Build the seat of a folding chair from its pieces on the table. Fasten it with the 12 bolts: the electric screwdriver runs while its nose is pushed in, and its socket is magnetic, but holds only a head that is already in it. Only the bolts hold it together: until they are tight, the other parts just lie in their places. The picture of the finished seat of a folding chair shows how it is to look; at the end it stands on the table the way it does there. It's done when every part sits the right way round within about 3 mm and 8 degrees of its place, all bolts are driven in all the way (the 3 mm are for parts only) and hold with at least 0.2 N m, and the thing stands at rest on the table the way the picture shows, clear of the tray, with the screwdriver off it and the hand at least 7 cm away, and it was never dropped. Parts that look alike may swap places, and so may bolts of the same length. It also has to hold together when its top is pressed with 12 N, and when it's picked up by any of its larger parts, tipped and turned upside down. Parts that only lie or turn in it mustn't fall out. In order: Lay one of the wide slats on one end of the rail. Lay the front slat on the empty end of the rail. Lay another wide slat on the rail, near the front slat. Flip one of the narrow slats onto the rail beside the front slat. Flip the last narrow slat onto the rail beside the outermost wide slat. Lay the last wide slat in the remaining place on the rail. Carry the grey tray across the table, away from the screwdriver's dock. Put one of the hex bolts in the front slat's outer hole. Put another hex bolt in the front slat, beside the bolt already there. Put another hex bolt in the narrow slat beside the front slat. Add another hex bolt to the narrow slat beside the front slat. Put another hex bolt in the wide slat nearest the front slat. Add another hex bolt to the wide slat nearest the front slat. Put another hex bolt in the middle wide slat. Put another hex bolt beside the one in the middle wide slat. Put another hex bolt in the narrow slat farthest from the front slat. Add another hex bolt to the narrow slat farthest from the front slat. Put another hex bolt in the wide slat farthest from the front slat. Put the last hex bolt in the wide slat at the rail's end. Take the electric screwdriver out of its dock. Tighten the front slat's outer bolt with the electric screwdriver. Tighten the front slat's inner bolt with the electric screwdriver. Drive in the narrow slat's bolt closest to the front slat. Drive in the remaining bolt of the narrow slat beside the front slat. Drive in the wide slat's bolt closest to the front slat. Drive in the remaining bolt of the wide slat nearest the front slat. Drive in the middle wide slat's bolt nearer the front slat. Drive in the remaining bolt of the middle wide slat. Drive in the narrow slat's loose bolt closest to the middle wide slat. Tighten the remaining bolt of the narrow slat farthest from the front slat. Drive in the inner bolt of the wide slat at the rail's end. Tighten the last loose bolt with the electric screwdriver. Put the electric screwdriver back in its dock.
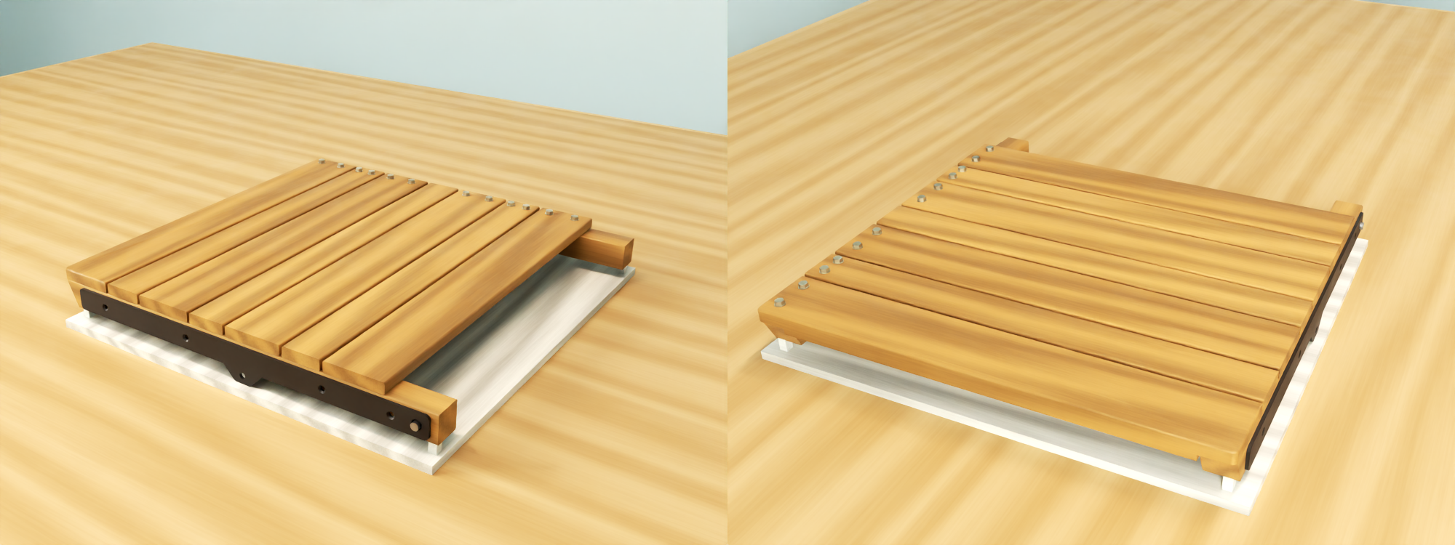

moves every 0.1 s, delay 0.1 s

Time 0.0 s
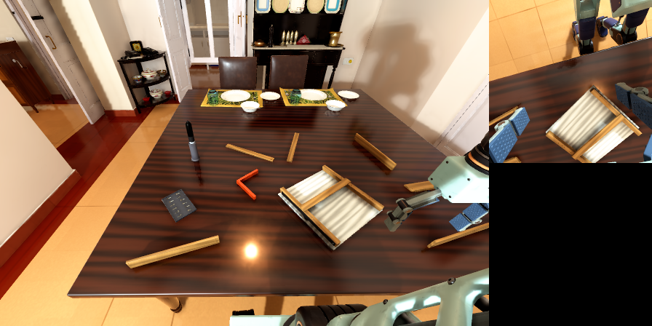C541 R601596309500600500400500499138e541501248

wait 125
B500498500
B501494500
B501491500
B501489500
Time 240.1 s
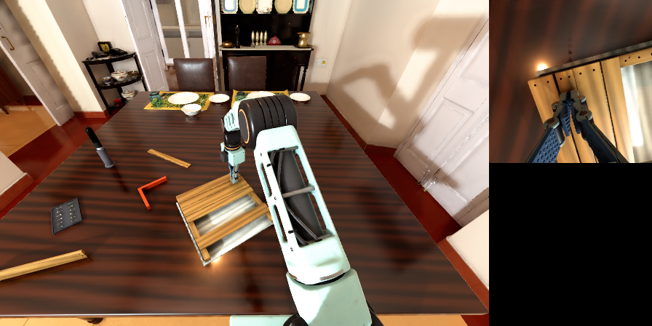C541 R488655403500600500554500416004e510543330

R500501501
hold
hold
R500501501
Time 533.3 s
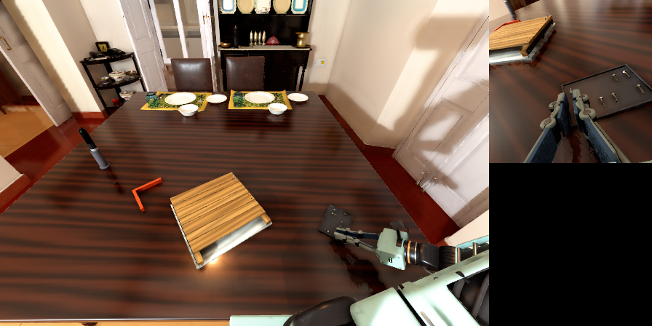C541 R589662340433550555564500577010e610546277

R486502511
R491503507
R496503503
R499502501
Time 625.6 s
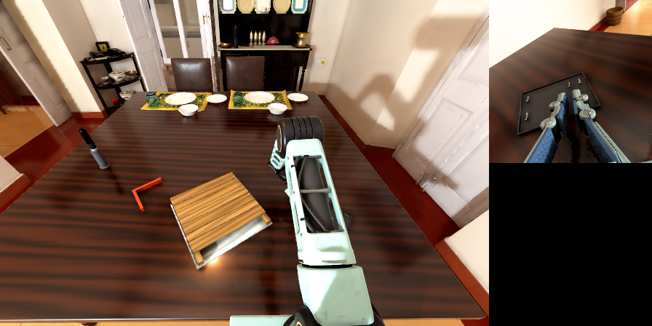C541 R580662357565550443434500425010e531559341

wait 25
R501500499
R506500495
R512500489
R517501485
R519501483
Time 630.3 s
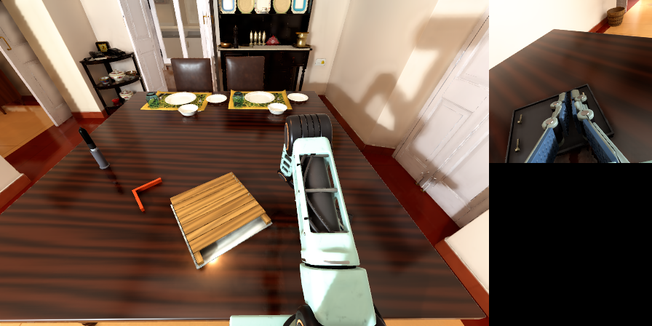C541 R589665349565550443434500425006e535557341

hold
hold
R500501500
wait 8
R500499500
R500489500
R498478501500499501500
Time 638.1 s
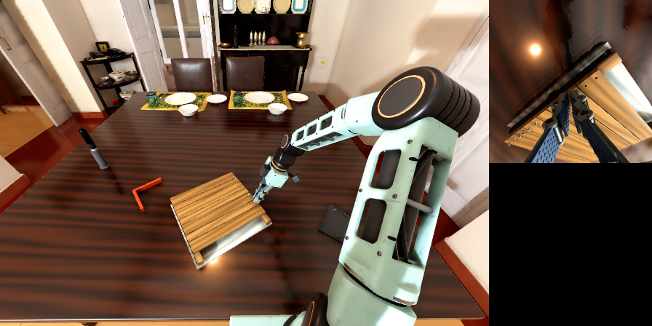C541 R513653375463593498507501400006e565530316

R501501500
R501501501
R500501502
hold
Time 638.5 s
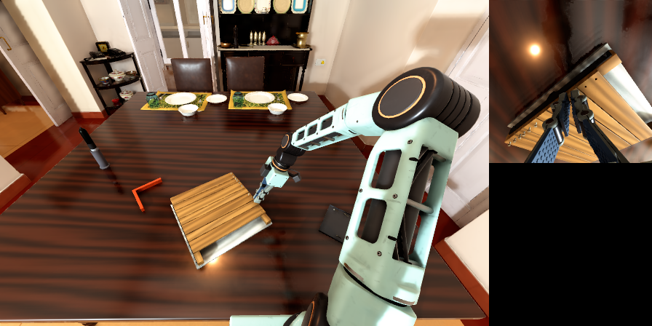C541 R514653375463593497507500400006e565530316

R499501501
R499500500
R499500499
R500500499
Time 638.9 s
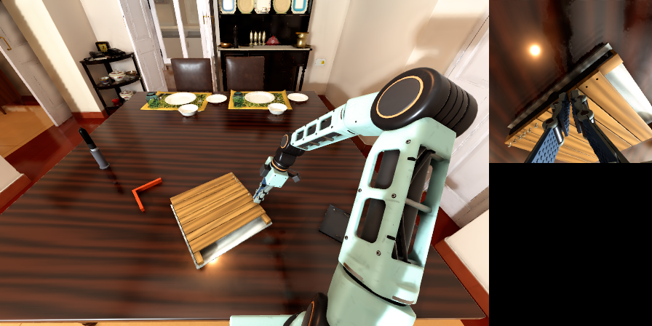C541 R513653375463593498507500400006e565530316

hold
hold
hold
Re506503501
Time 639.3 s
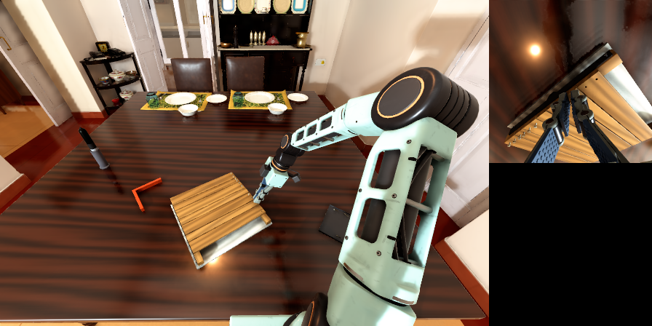C541 R514653375463593498507500400006e565530316

hold
hold
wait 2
R500501500
hold
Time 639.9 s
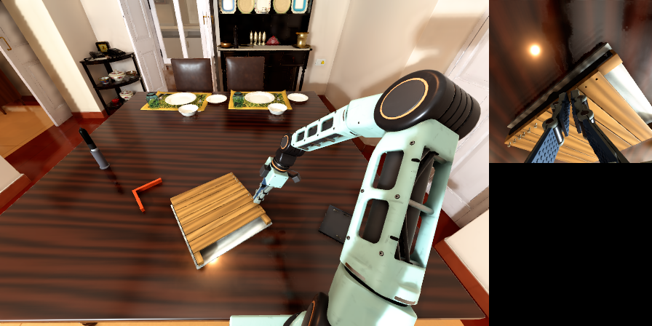C541 R514654375463593498507500400006e566531317

R500502500
hold
R500502500
hold
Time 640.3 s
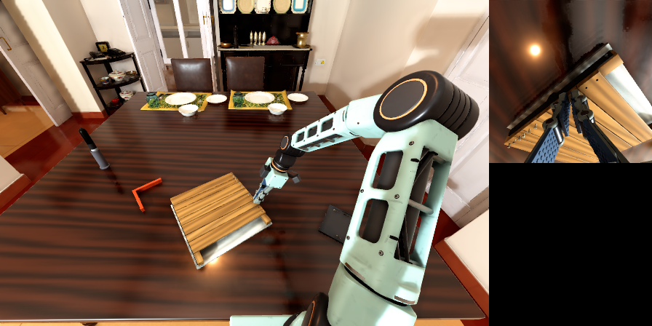C541 R514654375463593498507500400006e566531317

hold
hold
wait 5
R500500500500500500514
R500500500500500500504
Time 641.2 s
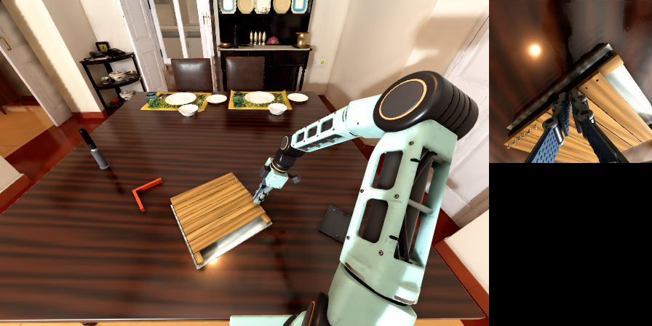C541 R514655375463593498507500400006e566531317

R500498500
R500489500
R500479500
R500477500
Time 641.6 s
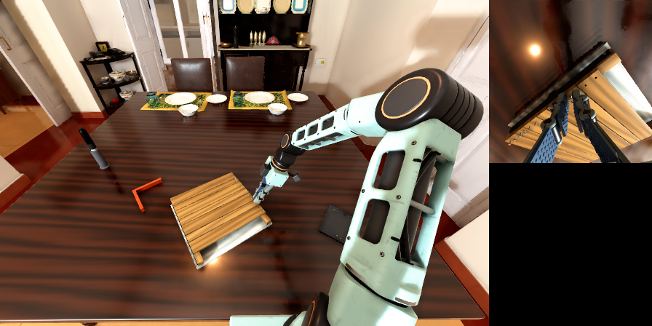C541 R514650375463593498507500400010e566529314

R499481500
R500489500
hold
hold
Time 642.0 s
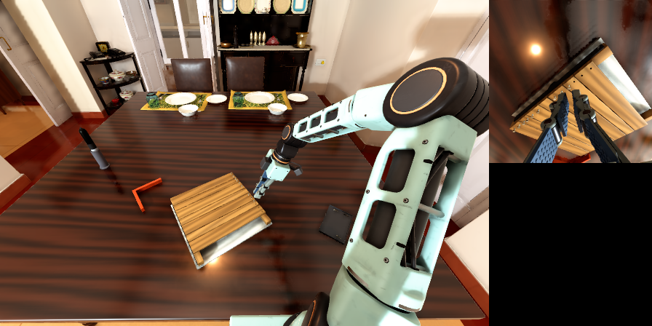C541 R514644375463593498507500400010e565526312

hold
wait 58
R501497500499500499500
R503492499498501498500
R510493496496503495500
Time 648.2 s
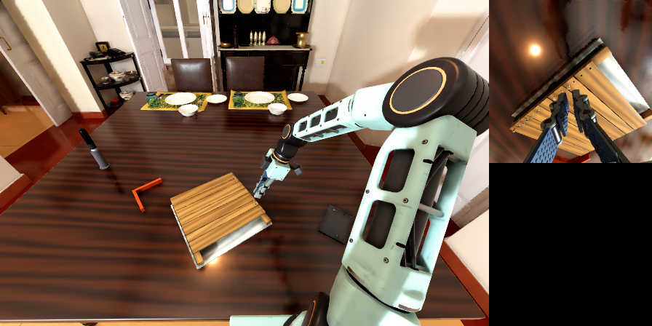C541 R514643374464593496507499400010e564525311

R519499492493505489500
R528506489490507484500
R536508486487510479500
R540509485486511476500
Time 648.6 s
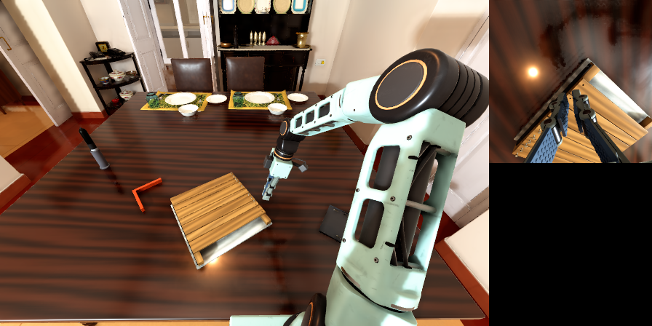C541 R526644370484598486494485401010e556523313

R541509484487511474500
R540509484489511473500
R542508484489511472500
R542508485490511472500
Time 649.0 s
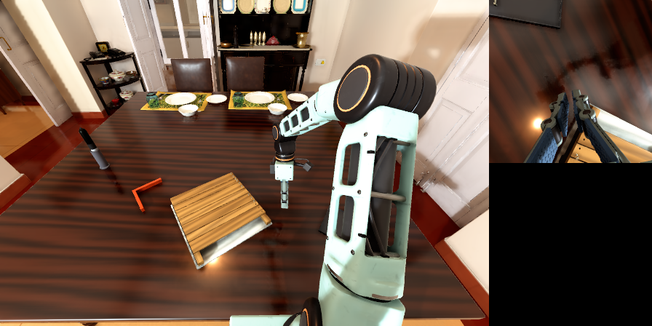C541 R541648364514595471473475407010e548525318

R541509485491510471500
R542509484492509470500
R541508485494508470500
R540507484495507471500
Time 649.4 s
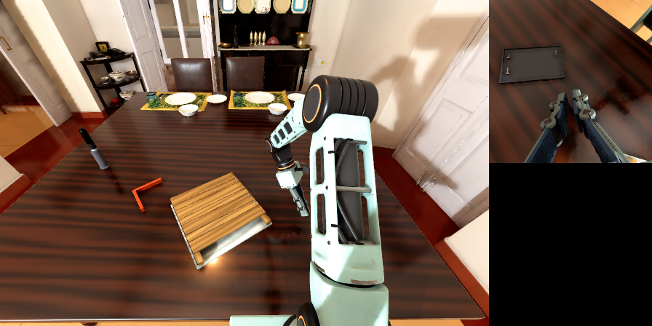C541 R559652358544578455450480416010e539534327

R537507486496506473500
R531510488497505477500
R523516491498503482500e492530517
R514519494499501489500
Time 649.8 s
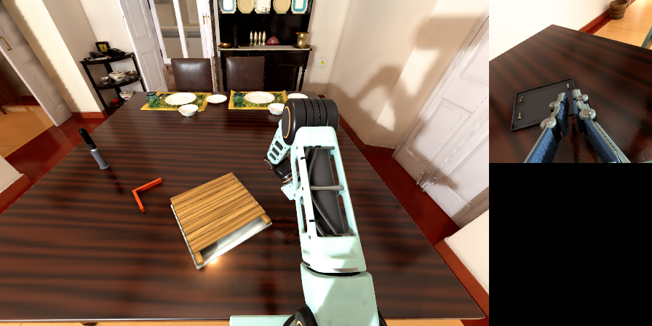C541 R574656352564555447438497422010e532545335

R505519497
R501514499
R500506500500500500500
hold
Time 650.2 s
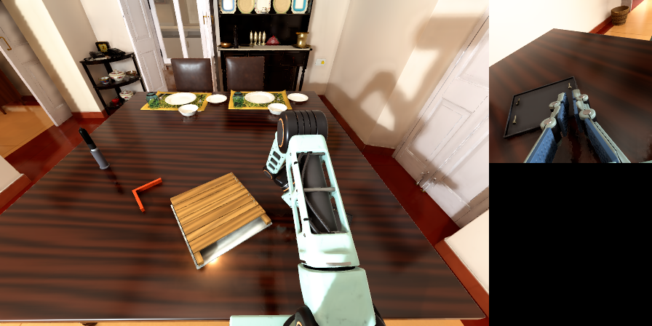C541 R576663351568550446437500422010e531554340

hold
hold
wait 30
R505500496
R513501490
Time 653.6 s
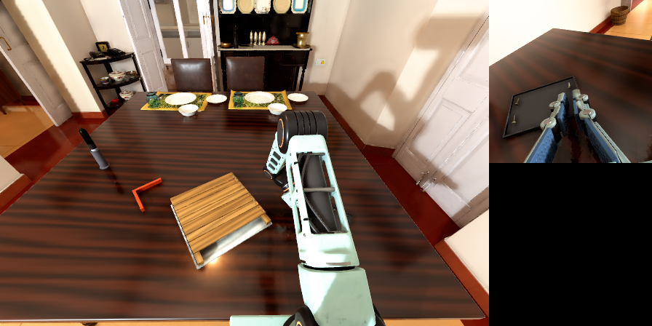C541 R576663351568550446438500422010e531554339

R519501485
R520501483
R516502487
R510503492
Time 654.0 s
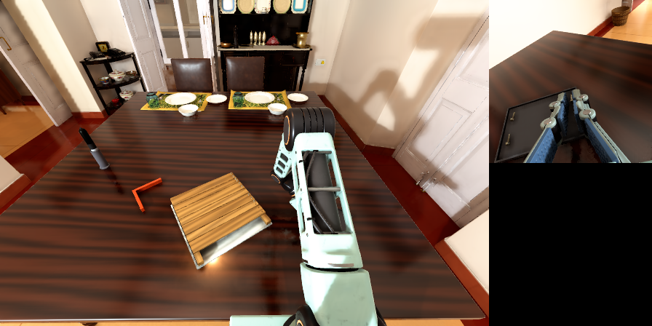C541 R585663344568550446437500422010e534552338

R505503497
R502503499
R500503500
R499503500
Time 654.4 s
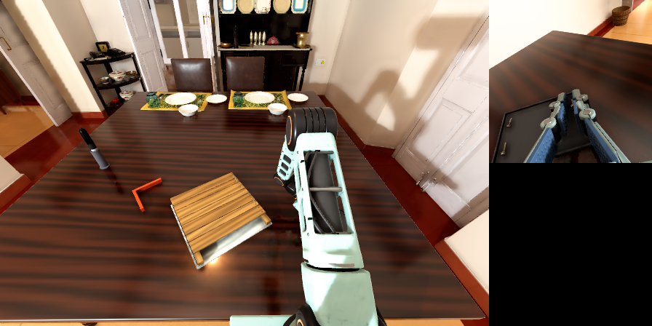C541 R586665344568550446437500422010e535552339

hold
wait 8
R500500500
R500500500500501500500
R501500501500504500500
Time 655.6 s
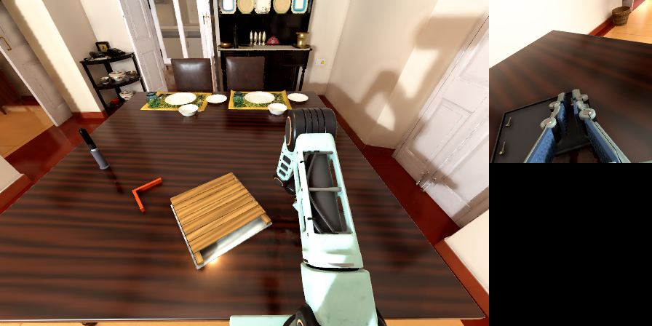C541 R586665344567550446437500422010e535553339

R502500502500507500500
R502500503500508500500
R502500503500508500500
R502500502500509500500
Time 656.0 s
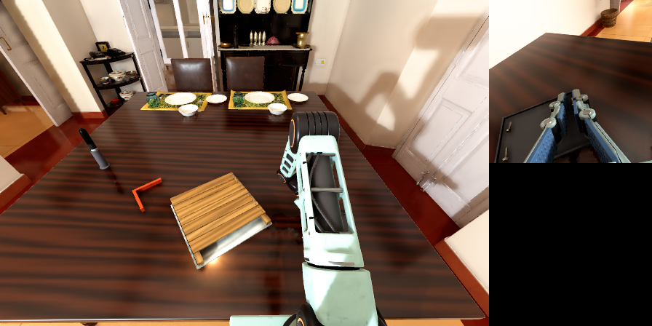C541 R587665345561550438429500430010e538556340

R502500501500508500500
R502501501
R501502500
R500503500
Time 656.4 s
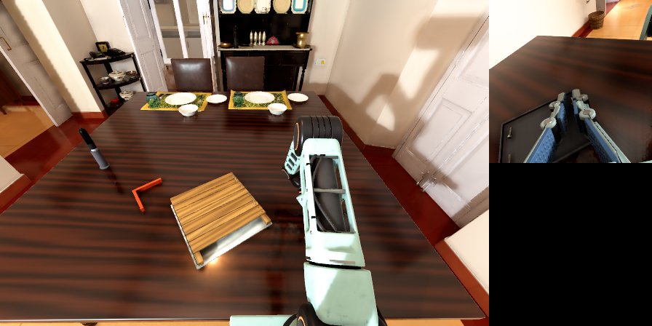C541 R587665345556550434424500435010e541558341

R500504500
hold
hold
R500502500501500500495
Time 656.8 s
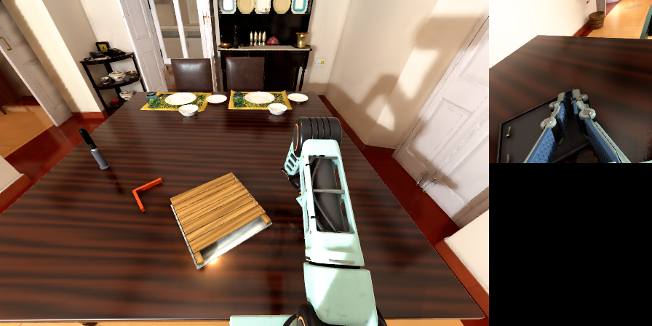C541 R588666345557550434424500435010e541559341

R500502500501500500495
R500502500500500500493
R500500501
hold
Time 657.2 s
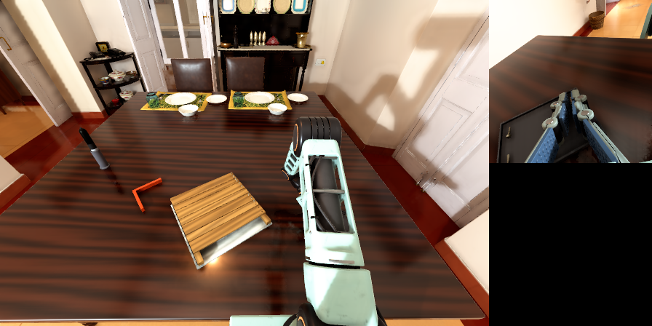C541 R587666345557549434424500435006e540559341

R500501500
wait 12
R500495500
R500486500500500501500
R497477501501500503500
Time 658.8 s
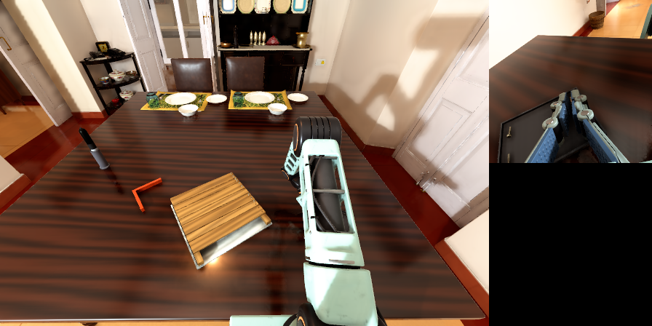C541 R587664345557550434424500435006e540556340

R491473503501499506500
R481477507502497512500
R471484511504495518500
R463491514505494524500
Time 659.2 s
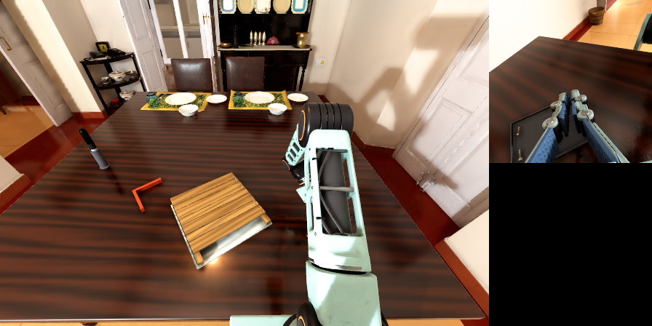C541 R581654347551559438427492432006e542543333

R458495516506492527500
R457497517508491528500
R456497517509490528500
R456497517510489527500
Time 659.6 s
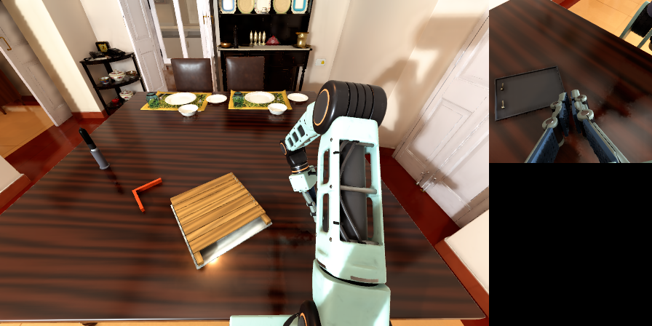C541 R566652353535579449441476423006e545535327

R456498516511488526500
R454497517513487526500
R455497518514487525500
R455497518515487525500
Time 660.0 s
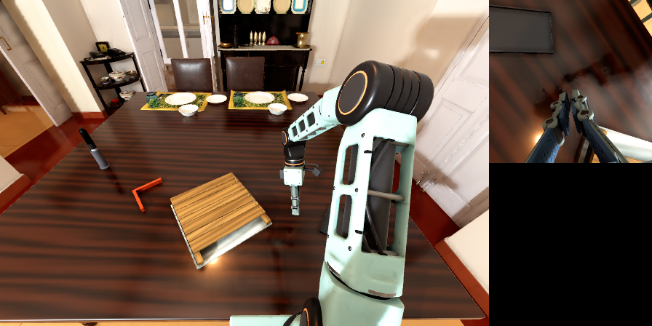C541 R544650361505595469471472409006e553525316

R456497516515487523500
R458496516516487522500
R460497516516488520500
R467499514514490516500
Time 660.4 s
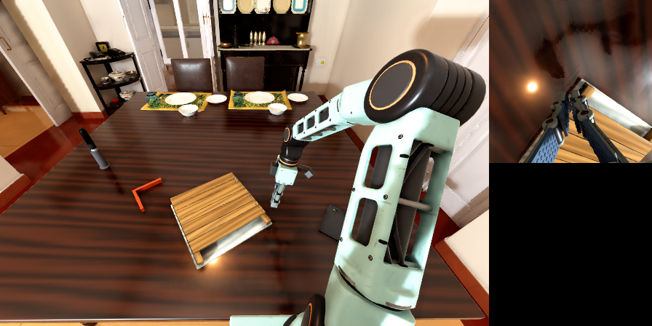C541 R527648367481597487494486401006e559523312

R475502510511492512500
R483507506507495508500
R493513503504498505500
R498512501
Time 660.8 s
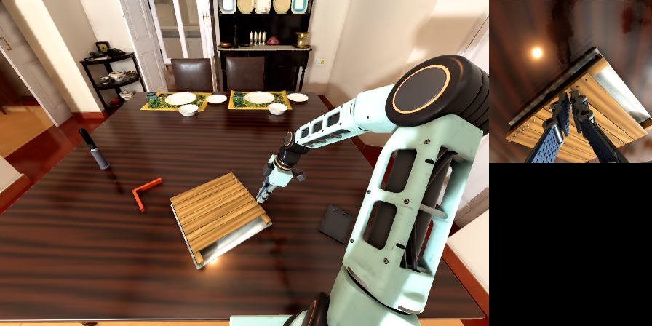C541 R516649372464593499507502400006e566526311

R500506500
R500502500
hold
hold
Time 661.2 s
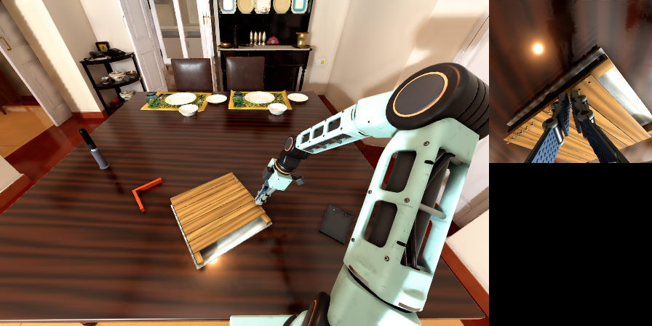C541 R515652372462593501507504400006e568528313

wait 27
R500501500
R500502500
R499503500
R499503501
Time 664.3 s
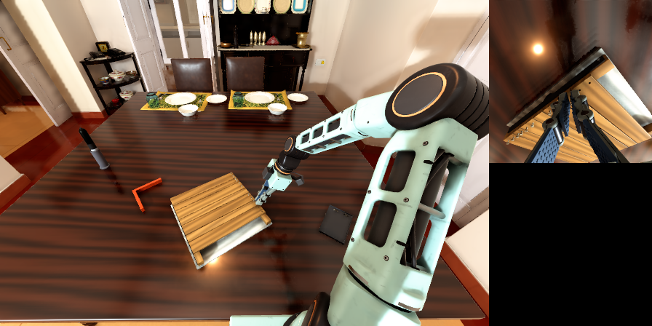C541 R515653372462593501507504400006e568528313

R500502501
hold
hold
R499501500
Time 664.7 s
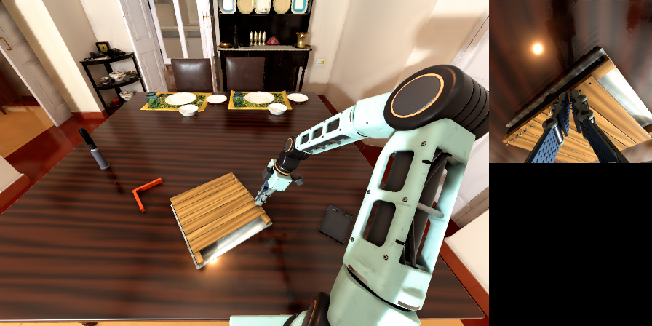C541 R515653372462593500508503400006e568529313

hold
R499501499
R500501499
R501501499
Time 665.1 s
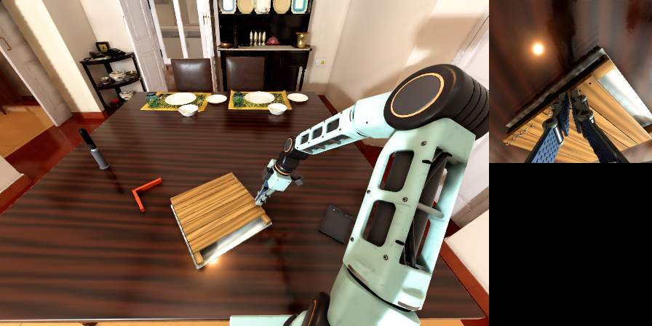C541 R515653372463593501507504400006e567528313

hold
R501502500
R501501501
hold
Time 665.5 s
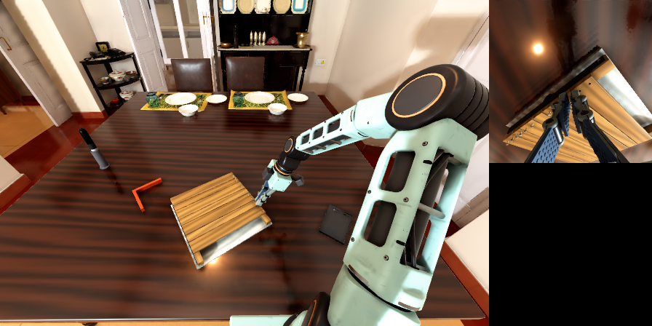C541 R515653372462593501507504400006e568529313

R500501502
hold
R499501501
R500501500
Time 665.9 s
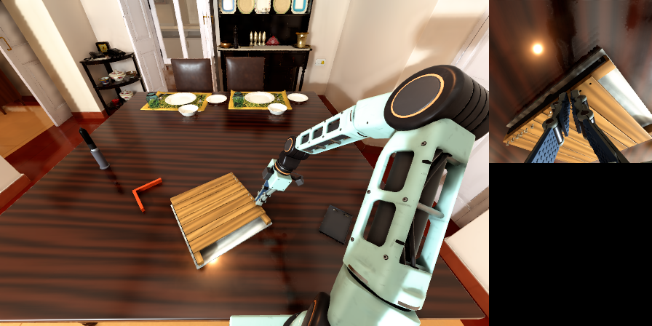C541 R515653372462593500508503400006e568529313

hold
hold
hold
hold
Re506504500
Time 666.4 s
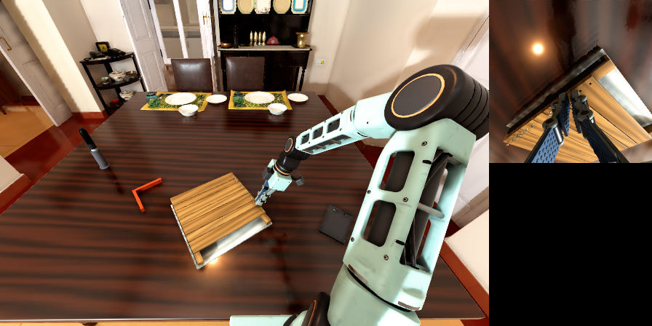C541 R516653372462593501507504400006e568528313

hold
hold
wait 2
R499499500
R499499499
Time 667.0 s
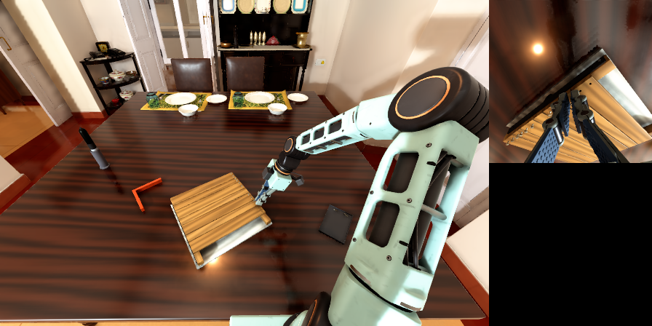C541 R515653372462593500508504400006e569529313

R499500499
R499501499
R500502500
hold
